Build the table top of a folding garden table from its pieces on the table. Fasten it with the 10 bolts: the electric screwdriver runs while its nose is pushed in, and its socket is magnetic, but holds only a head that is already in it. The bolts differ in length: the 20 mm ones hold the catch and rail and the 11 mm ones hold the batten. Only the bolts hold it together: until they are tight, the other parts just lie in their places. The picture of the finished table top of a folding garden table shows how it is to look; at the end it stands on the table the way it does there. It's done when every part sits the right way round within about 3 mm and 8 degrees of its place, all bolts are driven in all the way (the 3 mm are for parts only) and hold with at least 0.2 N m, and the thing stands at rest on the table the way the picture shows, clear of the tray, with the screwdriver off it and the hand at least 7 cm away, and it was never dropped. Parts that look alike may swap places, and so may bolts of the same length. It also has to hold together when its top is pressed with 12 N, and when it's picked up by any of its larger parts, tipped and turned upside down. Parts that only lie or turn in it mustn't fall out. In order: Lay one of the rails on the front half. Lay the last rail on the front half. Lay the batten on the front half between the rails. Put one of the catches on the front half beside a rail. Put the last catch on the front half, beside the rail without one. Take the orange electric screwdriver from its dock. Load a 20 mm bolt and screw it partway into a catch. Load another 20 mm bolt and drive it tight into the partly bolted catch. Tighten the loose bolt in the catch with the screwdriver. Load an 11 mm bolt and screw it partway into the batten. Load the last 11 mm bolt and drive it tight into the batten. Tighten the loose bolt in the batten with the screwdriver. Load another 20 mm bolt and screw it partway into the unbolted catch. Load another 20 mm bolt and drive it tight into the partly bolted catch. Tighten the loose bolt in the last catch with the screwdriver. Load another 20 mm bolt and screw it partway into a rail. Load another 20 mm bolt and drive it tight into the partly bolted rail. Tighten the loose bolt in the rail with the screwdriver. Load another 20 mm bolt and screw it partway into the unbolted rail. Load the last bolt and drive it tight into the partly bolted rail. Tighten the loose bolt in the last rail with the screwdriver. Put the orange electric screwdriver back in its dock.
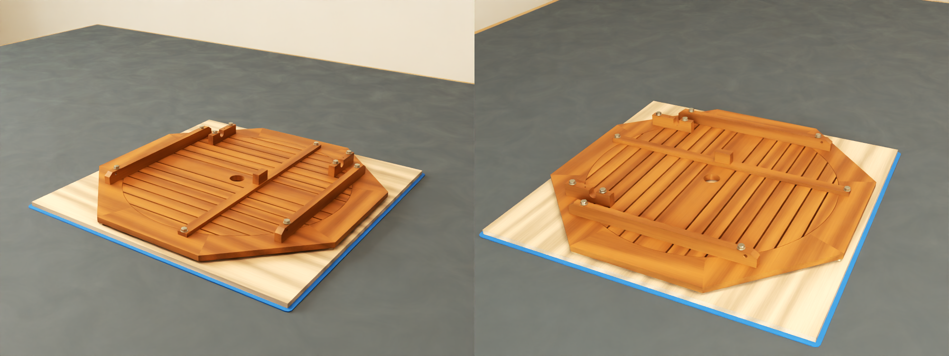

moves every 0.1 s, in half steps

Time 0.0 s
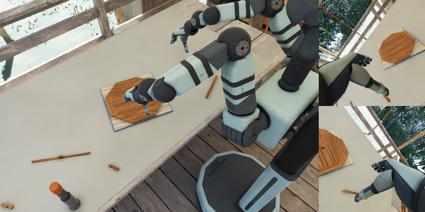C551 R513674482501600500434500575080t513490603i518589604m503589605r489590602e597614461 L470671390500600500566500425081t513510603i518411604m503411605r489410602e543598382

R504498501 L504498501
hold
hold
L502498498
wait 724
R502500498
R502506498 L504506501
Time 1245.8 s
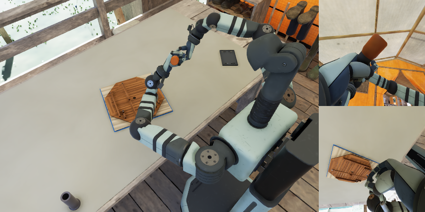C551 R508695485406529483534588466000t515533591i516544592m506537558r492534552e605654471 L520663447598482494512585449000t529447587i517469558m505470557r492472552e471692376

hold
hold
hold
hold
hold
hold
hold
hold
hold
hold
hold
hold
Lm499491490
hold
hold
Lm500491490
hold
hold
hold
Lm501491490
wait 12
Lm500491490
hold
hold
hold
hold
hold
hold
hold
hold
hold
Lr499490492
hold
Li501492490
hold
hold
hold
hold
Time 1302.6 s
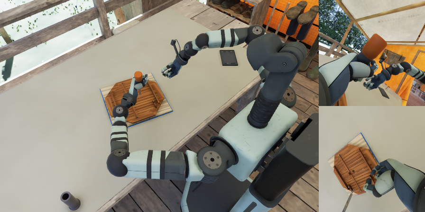C551 R490709469413531462517592536006t515526590i515552592m506537562r492534555e595654470 L476686437593493535536527411000t529447587i517469558m504470558r492472552e456680335

R465522477529482506500 L417520473467504494500
R465524477529480506500 L421520474467504494500
R467526478529480506500e459512493 L432524477470504496500r499491492
R467524478529480506500 L444524483478502497500m500490491
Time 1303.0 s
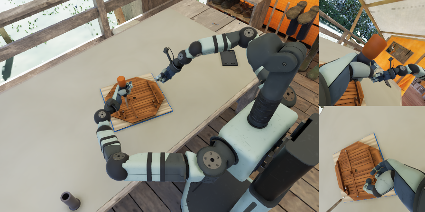C551 R483715465417536457508583555006t515526590i515552592m506537562r492534555e587655468 L460690432594495534534506406000t529447587i517469558m504470556r492472552e456680332

R465522477529480506500 L463526491486502498500
R465522477529482506500 L484528496492502499500i502492489
R465524477529482506500 L498528498m501490491
R467524476529480506500 L502522498
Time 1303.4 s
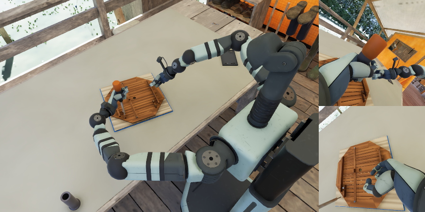C551 R475720460422543454496569572006t515526590i515552592m506537562r492534555e578657464 L455697431594496533533499406000t529447587i517469559m504470556r492472552e456684334

R467524476529480506500 L504512501m500490492
R465524475529482506500 L504502501m500490492
R469524478526484505500
R472518482522486505500
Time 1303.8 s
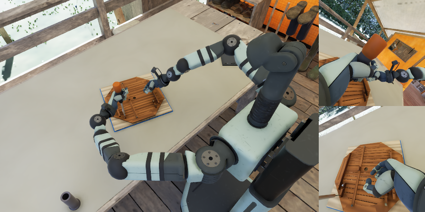C551 R467726455427550453482552583006t515526590i515552592m506537562r492534555e570659460 L454699431594496533533499406000t529447587i517469559m505470557r492472552e456685335

R481514490518488502500
R491508493512492502500
R499504496
hold
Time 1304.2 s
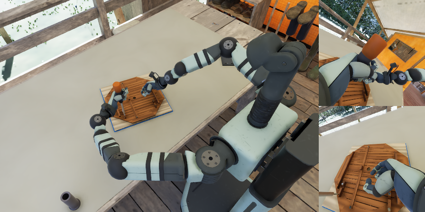C551 R464729453429553454476544587006t515526590i515552592m506537562r492534555e566660458 L455699431594496533533499406000t529447587i517469559m505470557r492472552e456685335

Li501493489
hold
Lm500490492
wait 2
Li501493488
hold
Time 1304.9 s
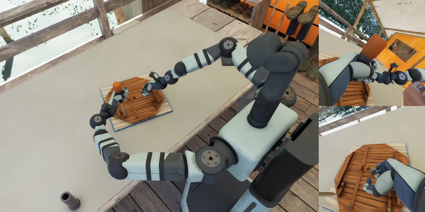C551 R464729453429553454477544587006t515526590i515552592m506537562r492534555e566660458 L455699431594496533533499406000t529447587i517469559m505470557r492472552e456685335

hold
hold
hold
hold
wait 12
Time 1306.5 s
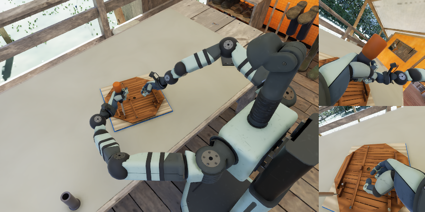C551 R464729453429553454477544587006t515526590i515552592m506537562r492534555e566660458 L455699431594496533533499406000t529447587i517469559m505470557r492472552e456685335

hold
hold
Lm500490493
hold
hold
Lm500490492
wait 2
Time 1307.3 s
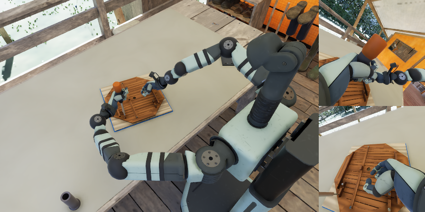C551 R464729453429553454477544587006t515526590i515552592m506537562r492534555e566660458 L455699431594496533533499406000t529447587i517469559m505470557r492472552e456685335

hold
Lr499491491
hold
L504498499
L504500497
L502504496
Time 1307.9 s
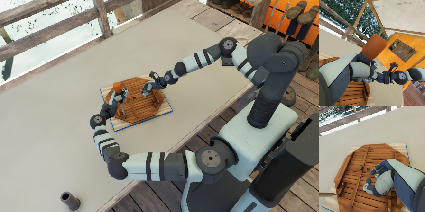C551 R464729453429553454477544587006t515526590i515552592m506537562r492534555e566660458 L455699431594496533533499406000t529447587i517469559m505470557r492472552e456685335

L502504496
hold
L504498499
Li501493487
L504498501
hold
L504498499m500490492
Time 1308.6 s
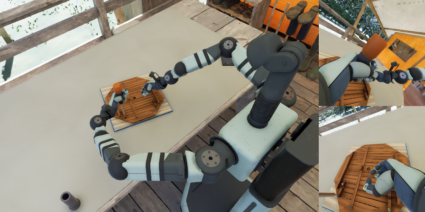C551 R464729453429553454477544587006t515526590i515552592m506537562r492534555e566660458 L454700431594496533533499406000t529447587i516469558m505470557r492472552e456686335

hold
L504498499
hold
Li502493488
L504498501
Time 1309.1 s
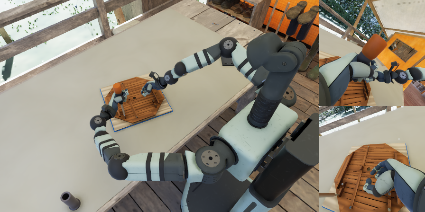C551 R464729453429553454477544587006t515526590i515552592m506537562r492534555e566660458 L454701431594496533533499406000t529447587i517469558m505470557r492472552e456686335

L504500501r500490492
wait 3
Li501493488
hold
hold
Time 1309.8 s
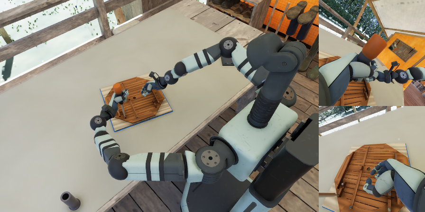C551 R464729453429553454477544587006t515526590i515552592m506537562r492534555e566660458 L455701431594496533533499406000t529447587i517469558m505470557r493472552e456686335

hold
hold
hold
hold
Lr499491492
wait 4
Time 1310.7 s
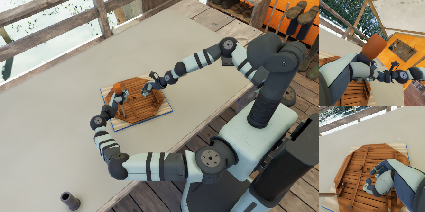C551 R464729453429553454477544587006t515526590i515552592m506537562r492534555e566660458 L454701431594496533533499406000t529447587i517469558m505470557r492472552e456686335

hold
hold
hold
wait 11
Lr499491492
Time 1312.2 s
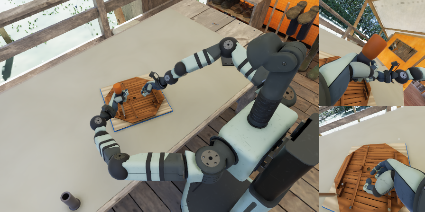C551 R464729453429553454477544587006t515526590i515552592m506537562r492534555e566660458 L455701431594496533533499406000t529447587i517469558m505470557r492472552e456686335

hold
hold
L502500498
L502502498
L504504501
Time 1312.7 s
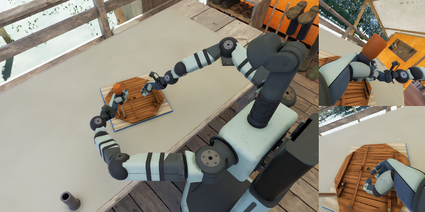C551 R464729453429553454477544587006t515526590i515552592m506537562r492534555e566660458 L454702431594496533533499406000t529447587i517469558m505470557r492472552e457687335

L504504501
L504504501
L504504499
L506502499
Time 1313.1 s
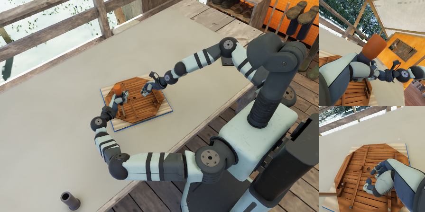C551 R464729453429553454477544587006t515526590i515552592m506537562r492534555e566660458 L454703431594496533533499406000t529447587i517469558m505470557r492472552e457688336

L504500499
L504500499
hold
L504500501
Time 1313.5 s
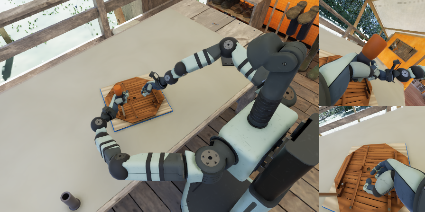C551 R464729453429553454477544587006t515526590i515552592m506537562r492534555e566660458 L455704431594496533533499406000t529447587i517469558m505470557r492472552e457688336

L504496501
hold
hold
Li501492488
hold
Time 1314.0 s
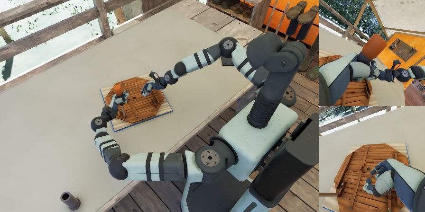C551 R464729453429553454477544587006t515526590i515552592m506537562r492534555e566660458 L455704431594496533533499406000t529447587i517469558m505470557r492472552e457688336

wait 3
Lm501490492
hold
Lr499490493
Lm500490492
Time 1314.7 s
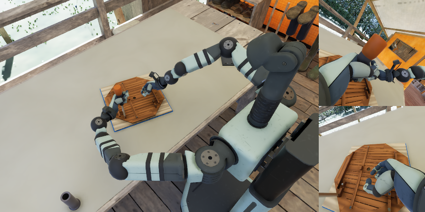C551 R464729453429553454477544587006t515526590i515552592m506537562r492534555e566660458 L455704431594496533533499406000t529447587i517469558m505470557r492472552e457688336

hold
hold
Lr499491492
hold
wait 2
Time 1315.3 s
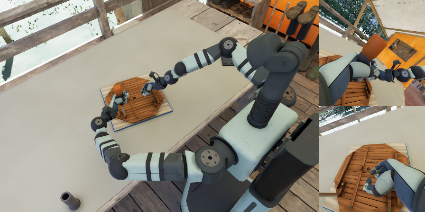C551 R464729453429553454477544587006t515526590i515552592m506537562r492534555e566660458 L455704431594496533533499406000t529447587i517469558m505470557r492472553e457688336

hold
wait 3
Lm499490492r500491491
hold
hold
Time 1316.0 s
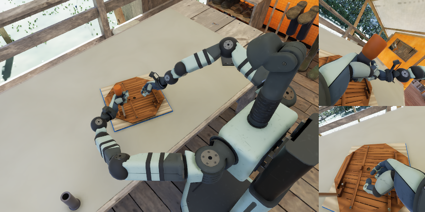C551 R464729453429553454477544587006t515526590i515552592m506537562r492534555e566660458 L455704431594496533533499406000t529447587i517469558m504470557r492472552e457688336

hold
hold
hold
hold
Lm501490492
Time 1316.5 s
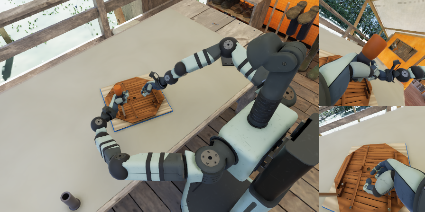C551 R464729453429553454477544587006t515526590i515552592m506537562r492534555e566660458 L455704431594496533533499406000t529447587i517469558m505470557r492472552e457688336

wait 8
Lr499491492
L504498499
hold
hold
L504498501m499490492
L504500499
hold
L502500496m500490492
hold
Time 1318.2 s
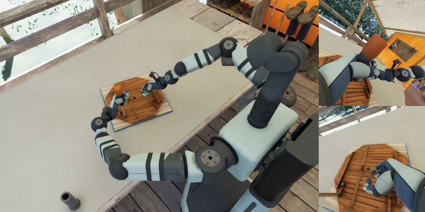C551 R464729453429553454477544587006t515526590i515552592m506537562r492534555e566660458 L455704430594496533533499406000t529447587i517469558m504470557r492472552e457688335

Li502493488
L504498499
hold
hold
